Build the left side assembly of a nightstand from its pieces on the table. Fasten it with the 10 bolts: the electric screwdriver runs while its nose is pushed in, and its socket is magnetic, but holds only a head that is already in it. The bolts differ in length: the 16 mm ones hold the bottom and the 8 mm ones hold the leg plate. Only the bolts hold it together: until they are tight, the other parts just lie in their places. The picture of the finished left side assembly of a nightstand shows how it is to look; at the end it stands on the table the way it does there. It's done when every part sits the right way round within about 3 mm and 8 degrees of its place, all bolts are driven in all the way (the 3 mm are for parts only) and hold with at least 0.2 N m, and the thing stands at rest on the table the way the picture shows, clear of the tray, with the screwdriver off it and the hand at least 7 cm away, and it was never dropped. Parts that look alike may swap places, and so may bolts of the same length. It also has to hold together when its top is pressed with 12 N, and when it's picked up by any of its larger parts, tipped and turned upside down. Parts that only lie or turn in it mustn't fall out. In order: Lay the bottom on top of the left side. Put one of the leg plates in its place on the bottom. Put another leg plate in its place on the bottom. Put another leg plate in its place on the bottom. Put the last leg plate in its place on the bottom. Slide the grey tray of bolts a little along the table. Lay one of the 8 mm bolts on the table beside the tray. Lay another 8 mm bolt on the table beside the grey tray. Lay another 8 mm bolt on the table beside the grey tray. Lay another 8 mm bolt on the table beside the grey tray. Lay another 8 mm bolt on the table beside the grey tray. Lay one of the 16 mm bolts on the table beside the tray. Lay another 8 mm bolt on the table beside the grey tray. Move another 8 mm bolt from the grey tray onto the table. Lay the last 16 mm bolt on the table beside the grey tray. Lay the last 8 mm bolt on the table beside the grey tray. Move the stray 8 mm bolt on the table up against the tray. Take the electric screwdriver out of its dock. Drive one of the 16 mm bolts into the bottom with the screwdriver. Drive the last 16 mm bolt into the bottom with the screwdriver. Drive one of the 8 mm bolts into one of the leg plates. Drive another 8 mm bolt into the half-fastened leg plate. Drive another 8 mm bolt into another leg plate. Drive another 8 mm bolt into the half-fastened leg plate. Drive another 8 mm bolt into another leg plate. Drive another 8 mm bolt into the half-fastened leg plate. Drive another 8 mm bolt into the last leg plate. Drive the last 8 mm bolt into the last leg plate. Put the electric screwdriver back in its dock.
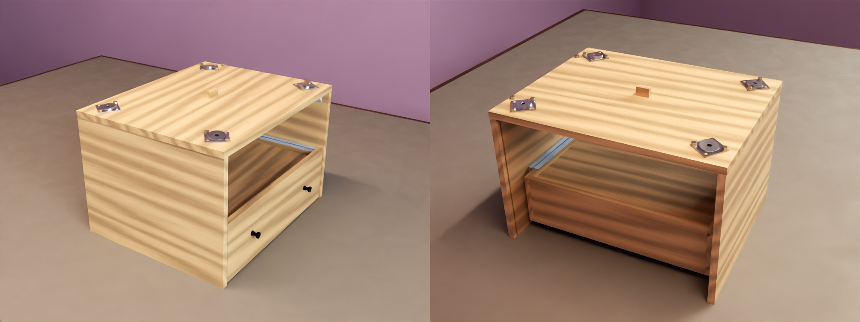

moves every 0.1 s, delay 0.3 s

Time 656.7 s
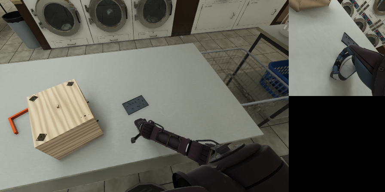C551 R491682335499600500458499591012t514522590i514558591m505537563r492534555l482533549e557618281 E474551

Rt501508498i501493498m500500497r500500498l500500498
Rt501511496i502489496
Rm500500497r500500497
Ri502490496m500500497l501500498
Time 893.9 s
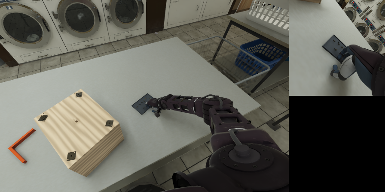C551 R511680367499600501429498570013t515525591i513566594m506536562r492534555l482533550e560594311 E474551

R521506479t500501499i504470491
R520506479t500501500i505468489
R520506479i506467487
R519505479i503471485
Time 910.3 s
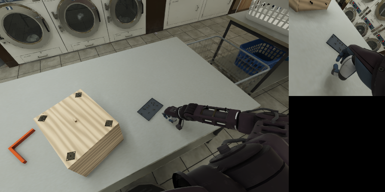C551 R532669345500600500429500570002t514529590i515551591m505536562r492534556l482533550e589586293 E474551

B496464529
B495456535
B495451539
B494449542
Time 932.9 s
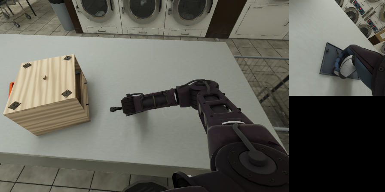C551 R483649350499600500505500600000t515533590i516544592m505537556r492534550l482534545e548584322 E474551

R506493499
R505495499
hold
R500499499
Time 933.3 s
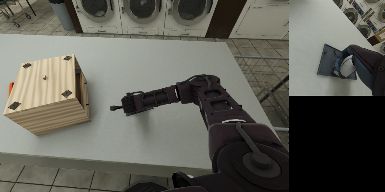C551 R484646350499600501505499600000t515533590i516544592m505537556r491535549l482534545e548580323 E474551

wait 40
R500500499
R512500501500495500500e514493500
R529499503500489500500
R541498504500485500500
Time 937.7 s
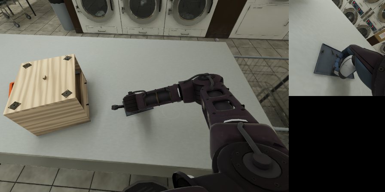C551 R485645350499600501505499600000t515533590i516544592m505537556r491535549l482534545e550579323 E474551

R543498503500484500500
R542498502500484500500
R540497503500484500500
R529497502500488500500e527483487
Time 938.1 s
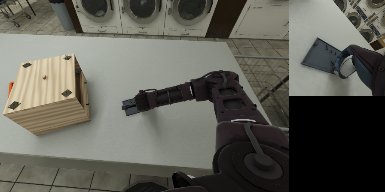C551 R496645351499600501492499600000t515533590i516544592m505537556r491535549l482534545e562575321 E474551

R513498500
hold
hold
R499500500
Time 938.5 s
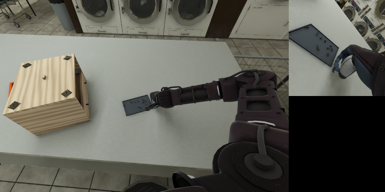C551 R511644353499600501471499596000t515534590i516544592m505537555r491535549l482534545e577568315 E474551

hold
hold
hold
hold
hold
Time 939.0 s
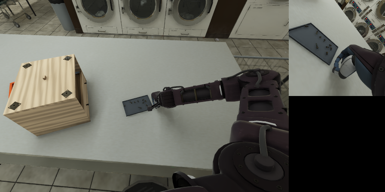C551 R512644353499600500470499595000t515534590i516544592m505537555r491535549l482534545e578568315 E474551

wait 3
R499502499
R499505500
R499508500
R499508500
R499507500
R499506500
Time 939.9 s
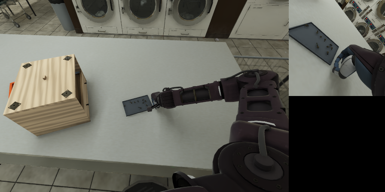C551 R512646353499600500470499595000t515534590i516544592m505537555r491535549l482534545e577568315 E474551

R499505499
hold
R500501499
R500500499
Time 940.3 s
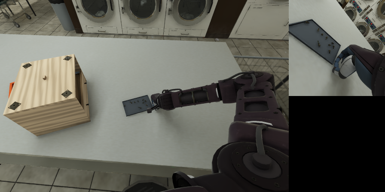C551 R512649353499600500470499595000t515534590i516544592m505537555r491535549l482534545e576570315 E474551

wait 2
Rt500502499
Rt500501500i500499500
Rt500499500i500501500
Rt500497500i500503500
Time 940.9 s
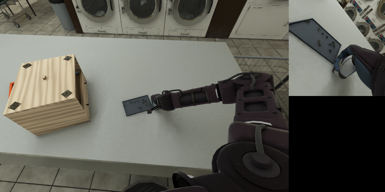C551 R512650353499600500470499595000t515534590i516544592m505537555r491535549l482534545e576570315 E474551

hold
Rt500499500
hold
hold
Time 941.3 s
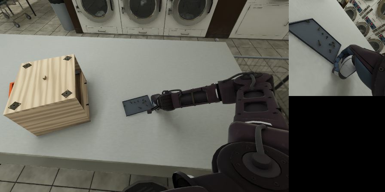C551 R512650353499600500470499595000t514532590i516546592m505537555r491535549l482534545e576570315 E474551

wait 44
R499498499t500499500i500501500
R499493499
R499485500t500498500i499502500
R499473500i499502500m500500502r500500502l500500501
R499469499m500499504r500498503
R499481499t500499500m500500502
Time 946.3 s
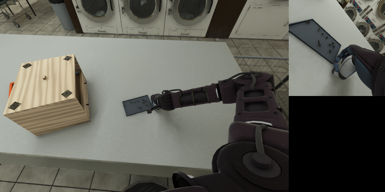C551 R512649353499600500470499595000t514531590i516548592m505537555r491535549l482534545e576570315 E474551

R499494499m500500502r500499503l500500501
Rm500500502l501498503
Rm500500502
Rm500500502r500500502l501499502
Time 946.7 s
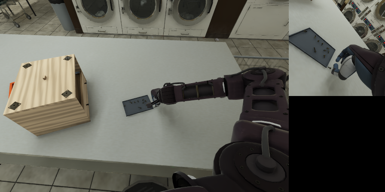C551 R512639353499600501470499595001t514530590i515550592m505536558r491533552l482534546e579566314 E474551

Rm500500502l500500501
Rl500500501 B500501504
Rm500500502r500501501l500500501 B498505516
B495511534
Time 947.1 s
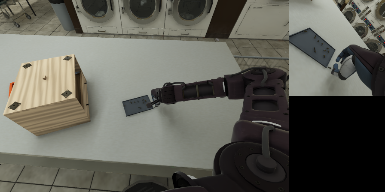C551 R512639353499600500470499595001t514529590i515550592m505536560r492533555l482533549e579565314 E474551

R498499498500500499500 B493515549
B493517558
B493518559
B493516553
